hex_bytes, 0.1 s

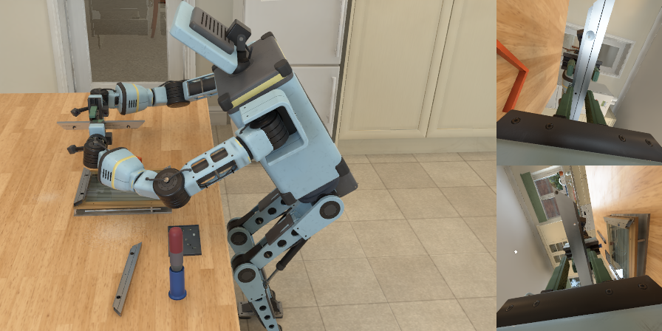R -518 865 1863, 12 0 -99, 0 100 0, 39. L -481 865 1827, -12 -1 99, 0 -100 -1, 23. Base. Camera 1043, 2 48 88, 100 -4 0

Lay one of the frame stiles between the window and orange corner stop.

8087FF79B800800800A527FC8007E4800800800FFF800800800
